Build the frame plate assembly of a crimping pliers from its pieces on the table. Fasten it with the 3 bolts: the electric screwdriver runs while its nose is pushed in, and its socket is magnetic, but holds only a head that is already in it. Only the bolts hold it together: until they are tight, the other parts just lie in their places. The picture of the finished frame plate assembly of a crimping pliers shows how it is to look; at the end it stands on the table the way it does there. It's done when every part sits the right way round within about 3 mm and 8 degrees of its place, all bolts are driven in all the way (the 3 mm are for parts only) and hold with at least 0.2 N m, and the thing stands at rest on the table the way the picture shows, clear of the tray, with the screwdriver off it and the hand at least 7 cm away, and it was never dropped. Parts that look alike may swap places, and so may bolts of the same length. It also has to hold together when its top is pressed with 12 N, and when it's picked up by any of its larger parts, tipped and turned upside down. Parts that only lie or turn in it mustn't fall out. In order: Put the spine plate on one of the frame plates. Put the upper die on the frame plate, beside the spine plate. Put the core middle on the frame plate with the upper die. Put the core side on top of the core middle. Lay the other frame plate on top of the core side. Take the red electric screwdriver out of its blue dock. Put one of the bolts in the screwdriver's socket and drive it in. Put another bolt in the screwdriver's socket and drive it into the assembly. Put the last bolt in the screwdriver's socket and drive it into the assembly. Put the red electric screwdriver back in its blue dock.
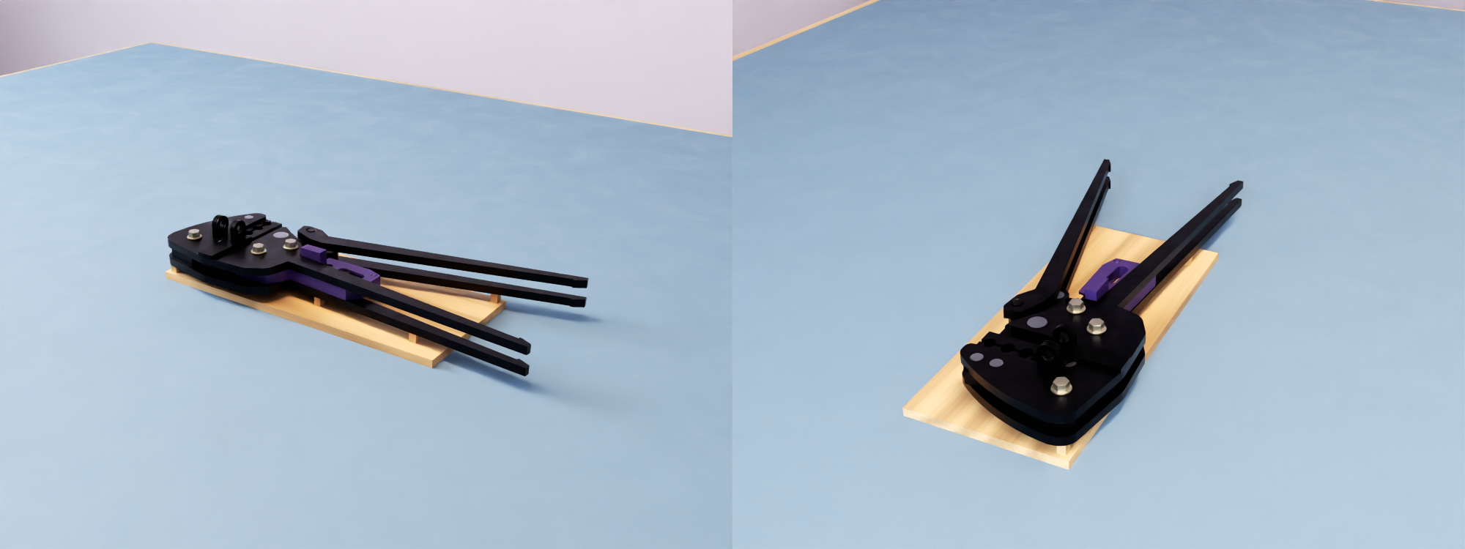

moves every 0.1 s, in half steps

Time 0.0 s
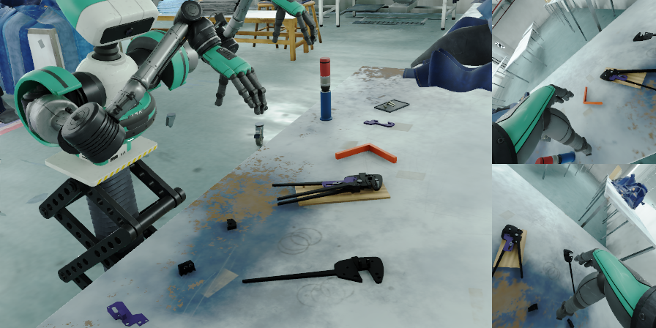C526 R486595535500600500586500449096t515488623i521606624m504606625r487607622l472604602e414589493 L526587647500600500414500551096t515512623i521394624m504394625r487393622l472396602e469599705

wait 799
Rm500497500
Ri498500500m500480498r500487501l500497502
Ri496500500m501453483r500460494l502476507
Ri495500500m502444459r502439468l506444494
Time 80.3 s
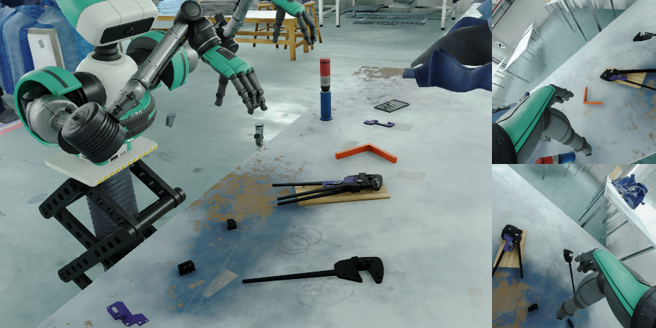C526 R486595535500600500586500449085t515488623i518605624m505570616r487578620l473589608e414589493 L526587647500600500414500551096t515512623i521394624m504394625r487393622l472396602e469599705

Rm502461454r503449451l507439465
Ri498500500m501485467r502476453l504462454
Rr501495474l501490464
Rl500500488
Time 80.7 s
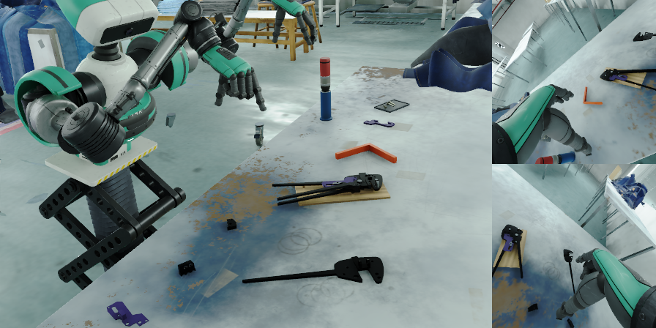C526 R486595535500600500586500449072t515488623i516605624m506544575r490540568l478538563e414589493 L526587647500600500414500551096t515512623i521394624m504394625r487393622l472396602e469599705

Rl501500498
Rl501500498
Rl500501497
hold
Rl500501499
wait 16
R498504500500498500500t500504501i500497501
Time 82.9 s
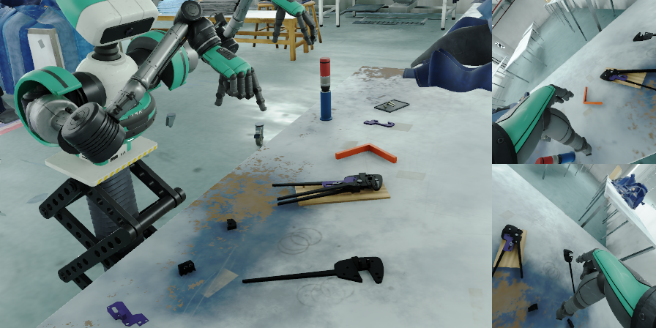C526 R486595535500600500586500449072t515488623i516605624m506544575r490540567l478539560e414589493 L526587647500600500414500551096t515512623i521394624m504394625r487393622l472396602e469599705

R496518498498494500500t500509501i500491501e485498488
R492538497496490500500t500511501i500489501e468494478
R489560495496484500500t500512500i500488499e455500471 L498498500
R485578494496476502500t500511495i500487490
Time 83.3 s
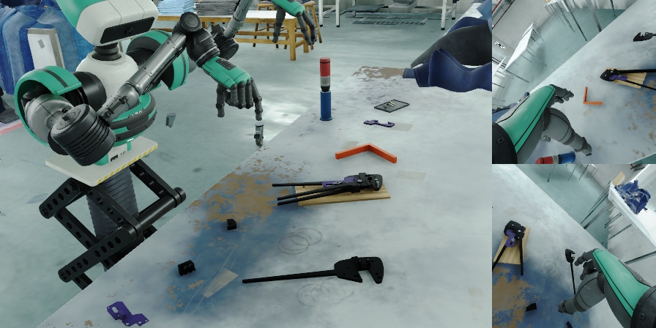C526 R485602534501600498590498455054t515500624i516593625m506544575r490540567l478539560e408589489 L526586647500600500414500551096t515512623i521394624m504394625r487393622l472396602e469598705

R483596492496472504500t500512489i500486484
R483600490498472502500t500512484i500489485
R483602488498470502500t501509487i501490492
R481602488498470502500t501511492i501492497
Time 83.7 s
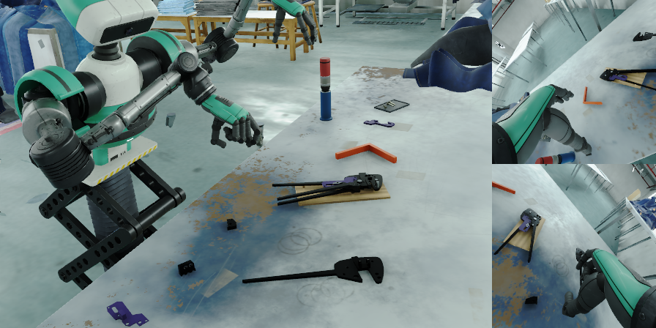C526 R482624532499600495597499475030t516515610i516576608m506544575r490540567l478539560e397599484 L526587647500600500414500551096t515512623i521394624m504394625r487393622l472396602e469599705

R482598486500470502500i501497499
R481596488502472500500t500504499i500497500
R479598488504472500500t500502500
R479596488506472501500
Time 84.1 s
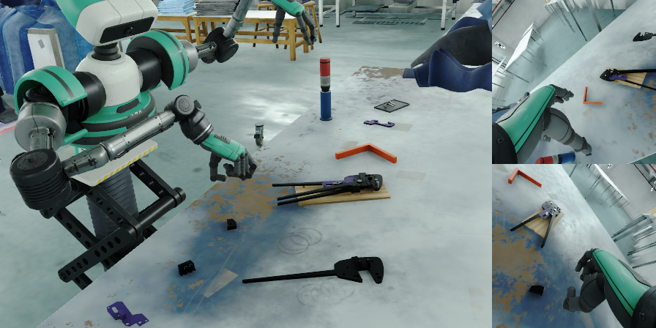C526 R478645529499600495600500497020t516522607i517571608m506544575r490540567l478539560e385608481 L526587647500600500414500551096t515512623i521394624m504394625r487393622l472396602e469599705

R481592488506474499500t500498500
R485586490506480499500t500499500
R491578493506486499500t500501500
R494566495504492498500
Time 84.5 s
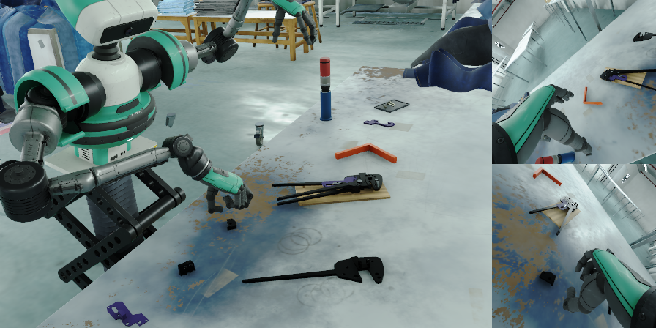C526 R475663527500600500599500512020t516522607i517570608m506544575r490540567l478539560e377613481 L526587647500600500414500551096t515512623i521394624m504394625r487393622l472396602e469599705

R498552498
R500536500
R502518502500500500500
hold
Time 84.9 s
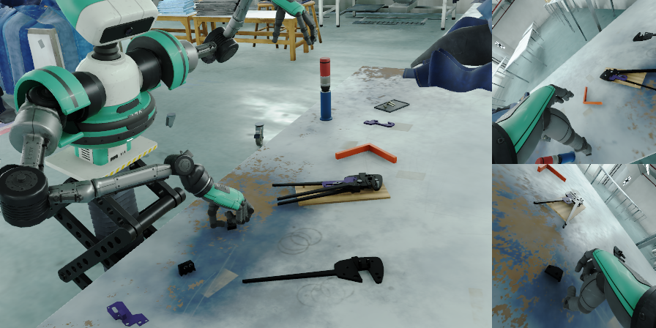C526 R474672527500600500599499514019t516523607i517570608m506544575r490540567l478539560e376616482 L526587647500600500414500551096t515512623i521394624m504394625r487393622l472396602e469599705

R500500500
hold
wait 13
R500500504
R500500516
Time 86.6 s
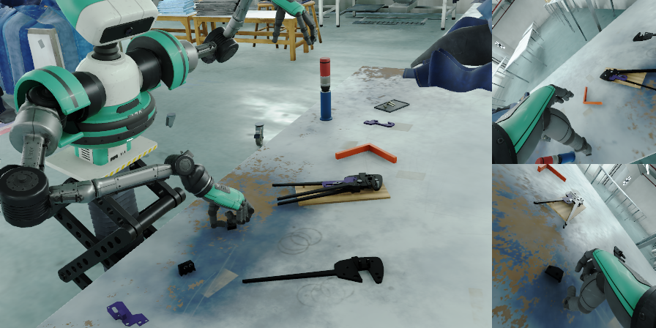C526 R475672528501600500599499514019t516523607i517570608m506544575r490540567l478539560e376616482 L526587647500600500414500551096t515512623i521394624m504394625r487393622l472396602e469599705

R499504528500502500500
R496514532
R497522526
R498522516
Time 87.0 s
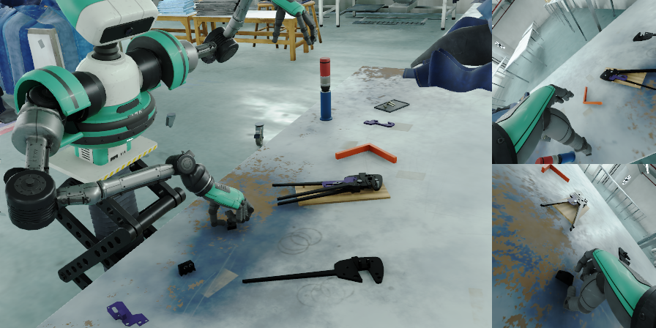C526 R474675533500600500599499513019t516523607i517570608m506544575r490540567l478539560e379619483 L526587647500600500414500551096t515512623i521394624m504394625r487393622l472396602e469599705

R499520510
R499516506
R500510504
R500504502
